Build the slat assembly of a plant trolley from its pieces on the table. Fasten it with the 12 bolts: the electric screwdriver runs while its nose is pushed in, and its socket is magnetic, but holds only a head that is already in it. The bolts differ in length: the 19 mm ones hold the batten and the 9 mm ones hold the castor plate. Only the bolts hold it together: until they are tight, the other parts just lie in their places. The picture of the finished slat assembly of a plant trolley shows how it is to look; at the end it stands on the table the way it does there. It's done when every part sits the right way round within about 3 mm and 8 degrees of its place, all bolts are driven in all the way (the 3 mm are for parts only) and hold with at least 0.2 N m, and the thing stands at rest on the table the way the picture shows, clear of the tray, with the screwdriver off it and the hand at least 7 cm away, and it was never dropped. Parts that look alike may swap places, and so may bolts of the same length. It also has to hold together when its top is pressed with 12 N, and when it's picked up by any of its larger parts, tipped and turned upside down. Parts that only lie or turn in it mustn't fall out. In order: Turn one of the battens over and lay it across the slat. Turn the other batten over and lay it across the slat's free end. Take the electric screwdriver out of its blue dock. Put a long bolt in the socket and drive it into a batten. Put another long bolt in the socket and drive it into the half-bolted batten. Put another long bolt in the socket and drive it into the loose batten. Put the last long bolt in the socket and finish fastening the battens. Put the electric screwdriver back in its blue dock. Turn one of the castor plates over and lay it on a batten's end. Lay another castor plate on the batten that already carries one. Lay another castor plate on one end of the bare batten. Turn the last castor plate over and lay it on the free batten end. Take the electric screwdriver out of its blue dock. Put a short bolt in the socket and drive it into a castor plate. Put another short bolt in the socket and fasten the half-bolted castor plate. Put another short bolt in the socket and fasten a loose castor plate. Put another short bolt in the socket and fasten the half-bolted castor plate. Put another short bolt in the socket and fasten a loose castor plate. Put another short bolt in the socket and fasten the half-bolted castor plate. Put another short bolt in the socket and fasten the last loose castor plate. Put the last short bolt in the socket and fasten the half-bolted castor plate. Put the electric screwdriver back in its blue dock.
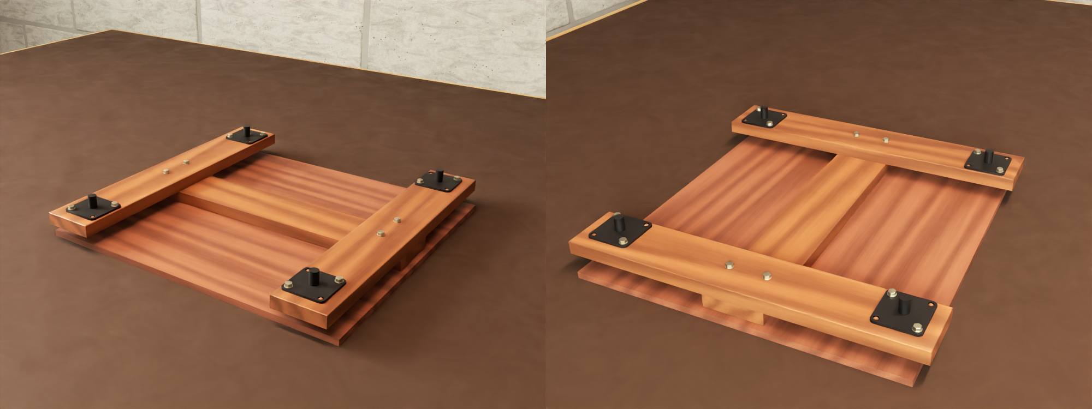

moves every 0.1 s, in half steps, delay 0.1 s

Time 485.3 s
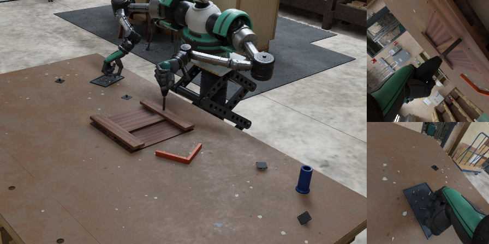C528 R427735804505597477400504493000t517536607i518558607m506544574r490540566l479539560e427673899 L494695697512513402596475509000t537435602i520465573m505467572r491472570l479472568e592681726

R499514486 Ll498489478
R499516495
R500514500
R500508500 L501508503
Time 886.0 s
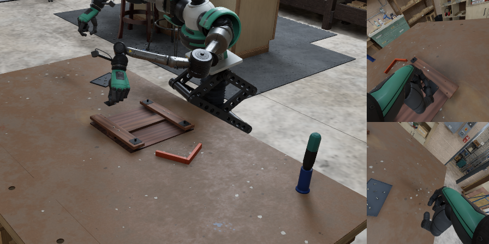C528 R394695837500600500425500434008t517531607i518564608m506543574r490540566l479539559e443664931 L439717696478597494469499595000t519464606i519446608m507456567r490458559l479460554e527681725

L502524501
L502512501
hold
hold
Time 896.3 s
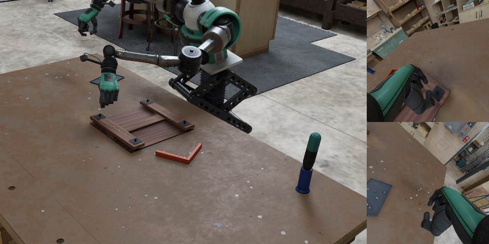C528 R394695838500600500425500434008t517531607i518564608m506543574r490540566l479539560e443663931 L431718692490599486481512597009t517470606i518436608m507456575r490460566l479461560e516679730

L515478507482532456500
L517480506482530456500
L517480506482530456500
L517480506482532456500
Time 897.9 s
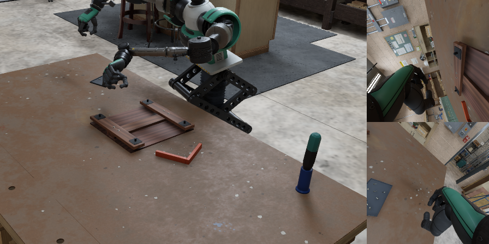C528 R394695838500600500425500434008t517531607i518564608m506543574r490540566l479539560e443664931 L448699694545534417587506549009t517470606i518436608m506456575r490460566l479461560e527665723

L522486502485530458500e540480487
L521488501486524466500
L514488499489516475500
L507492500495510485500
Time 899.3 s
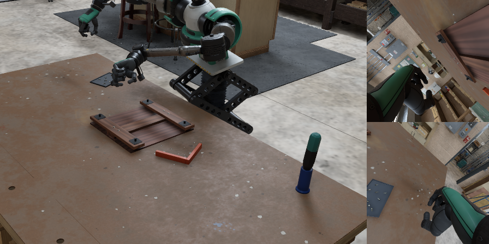C528 R395695836500600500425500434008t517531607i518564608m506543574r490540566l479539560e445664929 L454694693530508405594479528009t517470606i518436608m506456575r490460566l479461560e540661718

B488528508
B486533509
B484537510
B481541512
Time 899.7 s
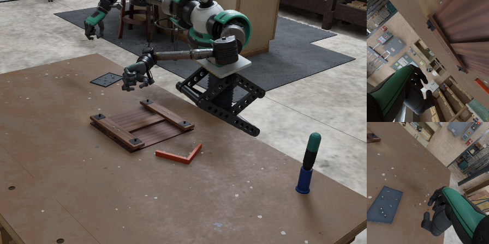C528 R405695824500600500427500432008t517531607i518564608m506543574r490540566l479539560e452664919 L468694682532508406593479530009t517470606i518436608m506456575r490460566l479461560e552661710

B480545513
B479548514
B477551515
B476553516
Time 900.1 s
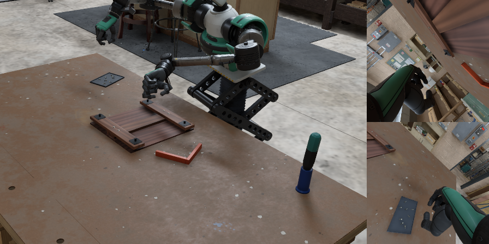C528 R422695806500600500429500429008t517531607i518564608m506543574r490540566l479539560e466664902 L490694667535508407592479533009t517470606i518436608m507456575r490460566l479461560e573661697

B475555516
B475556516
B475557516
B475557516
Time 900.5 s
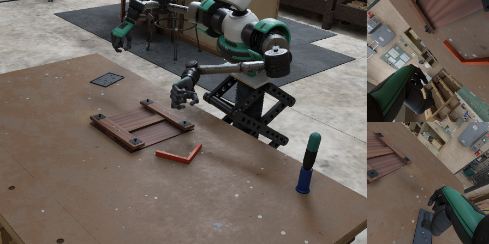C528 R444695784500600500433500426008t517531607i518564608m506543574r490540566l479539560e483664883 L519694648540508409590479537009t517470606i518436608m506456575r490460566l479461560e600661683

B475557516
B475556516
B476554516
B477552515
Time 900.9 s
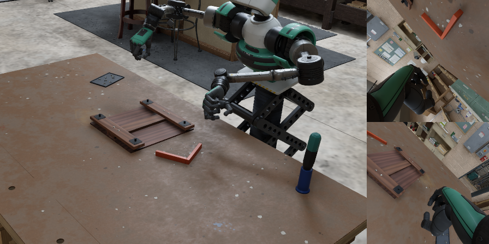C528 R468695763500600500436500423008t517531607i518564608m506543574r490540566l479539560e502664863 L549694631544508411588479542009t517470606i518436608m506456575r490460566l479461560e628661669

B478549514
B479546513
B481542513
B483539511
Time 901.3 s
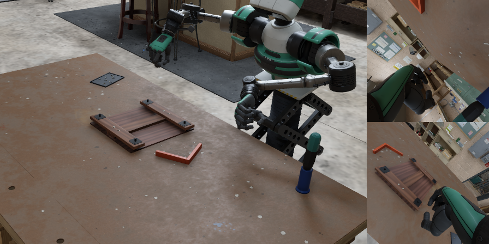C528 R489695745500600500440500420008t517531607i518564608m506543574r490540566l479539560e519664847 L576694617548508413587479545009t517470606i518436608m506456575r490460566l479461560e653661658

B485535510
B487530509
B489524507
B492519505
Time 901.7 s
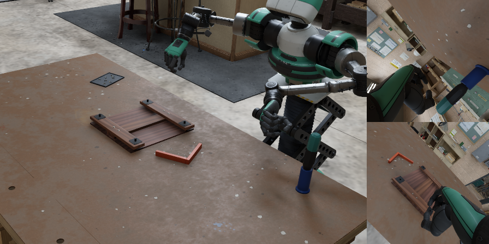C528 R505695733500600500442500418008t517531607i518564608m506543574r490540566l479539560e532664836 L596694607550508414585479548009t517470606i518436608m507456575r490460566l479461560e672661651

B494514504
B497508503
hold
hold
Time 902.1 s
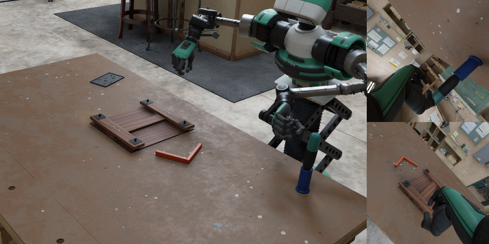C528 R512695728500600500443500418008t517531607i518564608m506543574r490540566l479539560e537664831 L604694603551508415585479549009t517470606i518436608m506456575r490460566l479461560e679661649

hold
hold
hold
hold
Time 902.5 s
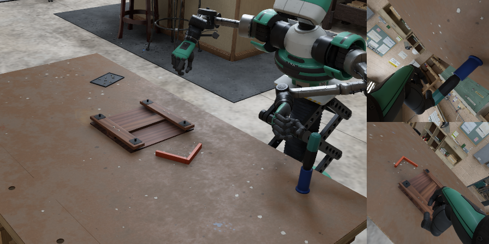C528 R512695728500600500443500418008t517531607i518564608m506543574r490540566l479539560e537664831 L603694604552508415585479549009t517470606i518436608m506456575r490460566l479461560e679661648

hold
hold
hold
hold
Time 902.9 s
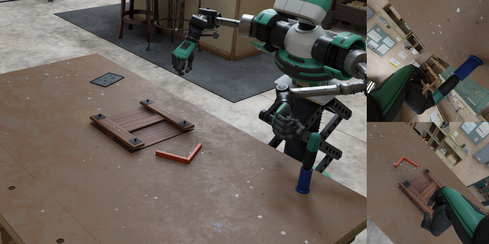C528 R512695728500600500443500418008t517531607i518564608m506543574r490540566l479539560e537664831 L603694603552508415585479549009t517470606i518436608m506456575r490460566l479461560e679661648

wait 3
Lt500501502i500498503m500500501
Lt501509511i499488513m499498515r500501508l500501502
Lt502522518i500472518m498484537r499495532l501501519
Lt499532515i502464511m498451546r497464552l498484542
Lt498530506i504476503m499442532r497436544l492451543
Lt497519499i504488498m500462512r499441521l490439522
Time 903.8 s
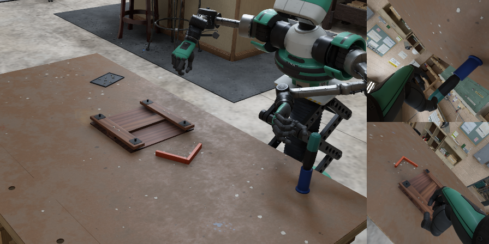C528 R512695728500600500443500418008t517531607i518564608m506543574r490540566l479539560e537664831 L603694603552508415585479549054t519492624i517407626m504439614r489453601l480462583e679661648

Lt498510498i502496499m500480501r500473503l496457502
Lr500489498l500480494
Ll502493497
Ll500495497
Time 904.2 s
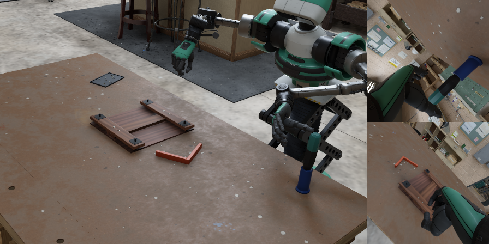C528 R512695728500600500443500418008t517531607i518564608m506543574r490540566l479539560e537664831 L603694603552508415585479549096t515511623i521396625m504397626r488398623l471402606e679661648

hold
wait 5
L500502500
L500516507
L501530510500498500500
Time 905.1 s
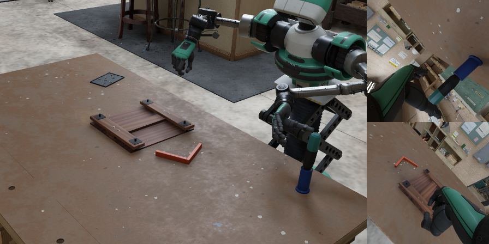C528 R512695728500600500443500418008t517531607i518564608m506543574r490540566l479539560e537664831 L603694603552508415585479549096t515512623i521394624m504394626r487393622l472398603e679661648

L510530495
L523520469
L531512456
L533508452
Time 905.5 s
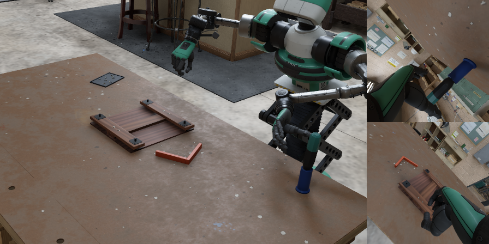C528 R511695728500600500443500418008t517531607i518564608m506543574r490540566l479539560e537664831 L606700602552508415584479550096t515512623i521394624m504394626r487393622l472398603e680664648

L527506458
L522506467
L513504482
hold
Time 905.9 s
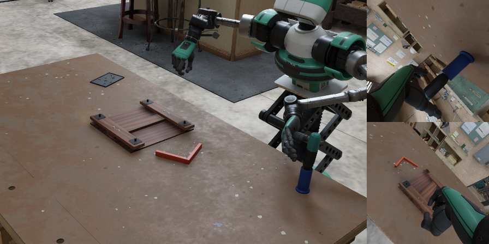C528 R512695728500600500443500418008t517531607i518564608m506543574r490540566l479539560e537664831 L611701593552508415584479550096t515512623i521394624m504394626r487393622l472398603e686665649

L500498500
L500498500
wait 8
L502500497
L511500481503500502500e511492502
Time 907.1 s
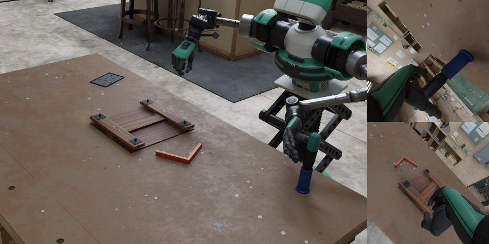C528 R512695728500600500443500418008t517531607i518564608m506543574r490540566l479539560e537664831 L612702592552508415584479550096t515512623i521394624m504394626r487393622l472398603e687665649

L523500462505500503500
L530496450507500504500
L531496449509500505500
L523496458
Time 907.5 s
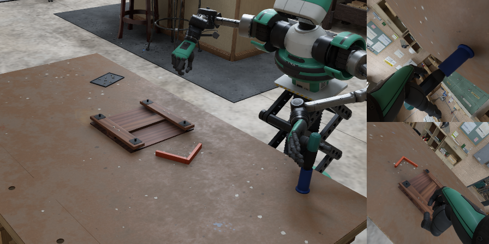C528 R512695728500600500443500418008t517531607i518564608m506543574r490540566l479539560e537664831 L616702586552512416584479549096t515512623i521394624m504394626r487393622l472398603e690664649

L515498472
L509502482
L509502485
hold
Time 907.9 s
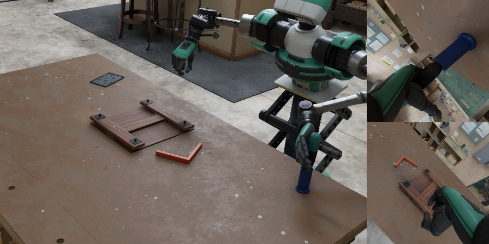C528 R512695728500600500443500418008t517531607i518564608m506543574r490540566l479539560e537664831 L620702579552514416585479549096t515512623i521394624m504394626r487393622l472398603e693664650

hold
L500498500
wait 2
Li500501500
Lt503491503i500520503m500508500r500502500
Lt510471504i500553491m500536494r500520501l500505503
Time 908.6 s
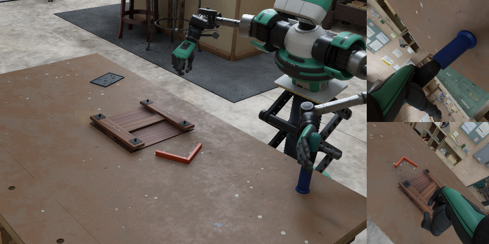C528 R512695728500600500443500418008t517531607i518564608m506543574r490540566l479539560e537664831 L620702577552514416585479549096t515512623i521395624m504394626r487393622l472398603e694664650

Lt515447495i499563462m501562465r502558484l503537504
Lt514440483i500538438m501553443r503566452l506563483
Lt509456480i500509454m501526452r502542439l506555452
Lt503476484i500496478m500504474l500524451
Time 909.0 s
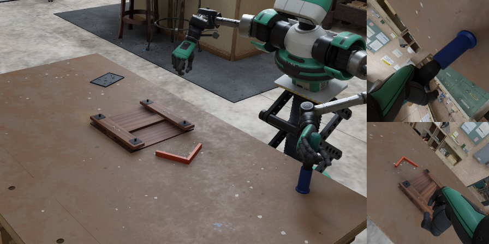C528 R512695728500600500443500418008t517531607i518564608m506543574r490540566l479539560e537664831 L620702577552514416585479549000t530461621i520463586m505456591r489452603l477438606e694664650

Lt502491492i500496486m500499486r500499486l501501470
Lt501492492i500495486m500499486r500498487l500497483
L498500503502500501500t500492492i501494485m500498485r500498486l500496481
Lt500496495i501493486m500497484r501497484l501494479
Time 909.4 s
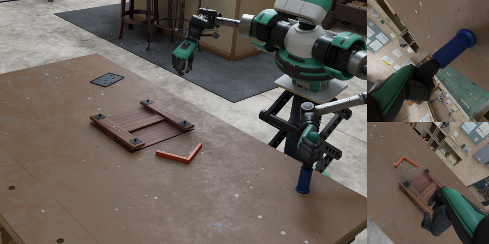C528 R512695728500600500443500418008t517531607i518564608m506543574r490540566l479539560e537664831 L621702577552514416585479549000t534441607i520462576m505461576r490465574l477466572e694665650

L497494505t500495495i501493484m500497483r501496483l501493478
L497482505i501491484m500496483r500495482l501492478
L497466505i501492482m501495482r500495481l501491477
L499454506t499495497i501491483m501494481r500494480
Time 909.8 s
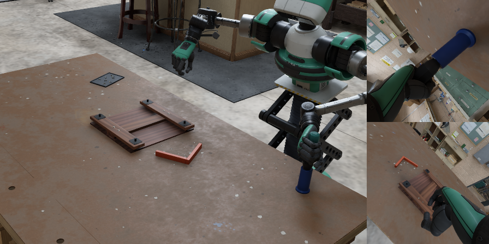C528 R512695728500600500443500418008t517531607i518564608m506543574r490540566l479539560e537664831 L621701577552514416585479549000t535436601i520462575m505462575r491466573l478467571e694664650

L502448504i501492482r500494479
L504434500t498494498i501491483m500494480l501490476
L504422498503500502500i501491482m500493481r500494478e511476504
L501418498
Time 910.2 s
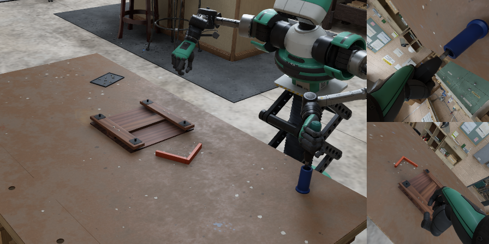C528 R512695728500600500443500418008t517531607i518564608m506543574r490540566l479539560e537664831 L621691577552514416585479549000t535436601i520463574m506462574r491466572l478468571e696662651

L497422498i501492482m500493480l500490475
L497440501t498493497r500493477l500490476
L501458503i501492481l500490474
L503478502m499493479r499493476l500490475
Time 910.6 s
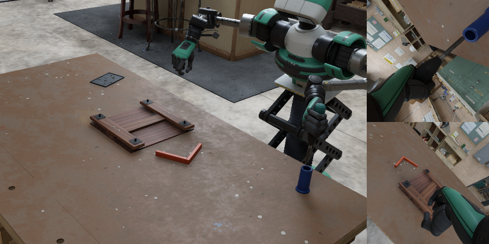C528 R512695728500600500443500418008t517531607i518564608m506543574r490540566l479539560e537664831 L621676577552515416585479548000t535436603i520463574m506463574r491467572l479469570e696658651

Lt498492495l500490474
Lm499493478r499493476
L499498502t498491494i500492480
Lm500493478
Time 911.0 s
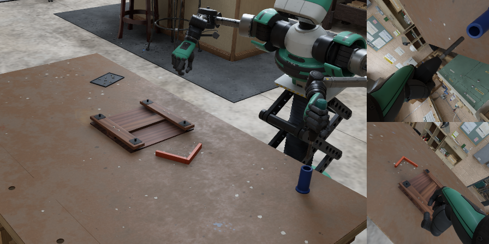C528 R512695728500600500443500418008t517531607i518564608m506543574r490540566l479539560e537664831 L621673577552515416585479549000t535436603i520463574m505463574r491468571l479470570e697658651

Lm500493477
Lt497491494
Lt497491493i501492479
hold
Lt497491493m499493477
Lt497491494
Li500492479
Li500492478
Lt497491494
hold
Lt498490494
hold
Lr500492476
hold
Ll499490475
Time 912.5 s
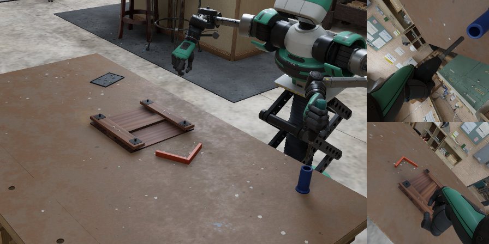C528 R512695728500600500443500418008t517531607i518564608m506543574r490540566l479539560e537664831 L621673577552515416585479549000t535436602i520464573m505464573r491468571l478470570e697658651

Lt497489493
hold
hold
Lr499492476
hold
hold
Li501492478
hold
Ll499490475
hold
Lt497490493
hold
hold
hold
Lt497490494
hold
hold
hold
hold
hold
hold
hold
Lm500493477l500489475
Lt498490493
hold
hold
Lt498490494
hold
hold
Lm499493477
Li500492478l499490475
hold
hold
hold
hold
Lt498490493
hold
hold
hold
hold
hold
hold
hold
hold
hold
hold
hold
hold
hold
hold
hold
Lt499491494
hold
hold
hold
hold
hold
hold
hold
Lt498491494
hold
hold
hold
Lt497491495
hold
hold
Lr500492476
Lt498490494l500489475
hold
hold
hold
hold
Lr499492476
Lt498490493
Ll499490475
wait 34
Li501492478
hold
hold
hold
hold
hold
hold
Ll500489475
hold
hold
hold
hold
Lt497490494l499489475
hold
hold
hold
hold
Li500492478
hold
hold
hold
Ll499490475
L496496511502504501500
L483494532500510500500
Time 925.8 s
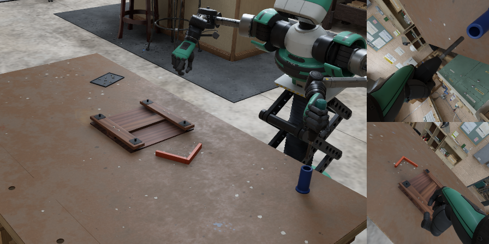C528 R512695728500600500443500418008t517531607i518564608m506543574r490540566l479539560e537664831 L621673577552515416585479549000t536436603i520464573m505464573r491469571l478470570e697658651

L470494554500516500500t498490494
L456496574500522500500
L448496587499526502500e502494501
L445494591499528502500
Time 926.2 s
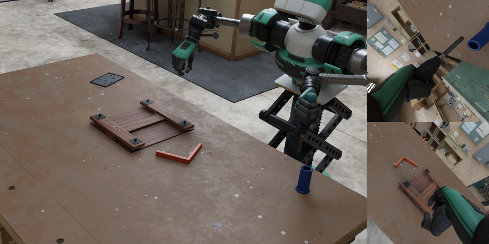C528 R512695728500600500443500418008t517531607i518564608m506543574r490540566l479539560e537664831 L613673589540514409591479537000t536436603i520464573m505464573r491469571l478470570e698658652

L447494592500528500500
L447496596500528500500t498490493
L448498599500528500500e483490497
L446500598500528500500l499489475
